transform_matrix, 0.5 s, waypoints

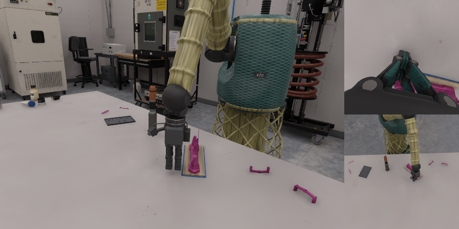R 733 -300 30, 0 0 -100, -99 -14 0, 0. Camera 1378 -160 429, -92 -22 -32, -24 97 3
matrix: 0.139 -0.990 0.000 0.733 -0.990 -0.139 -0.002 -0.300 0.002 0.000 -1.000 0.030; gripper: 0.000

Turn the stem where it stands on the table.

matrix: 0.140 -0.990 -0.002 0.733 -0.990 -0.140 -0.001 -0.297 0.001 0.002 -1.000 0.018
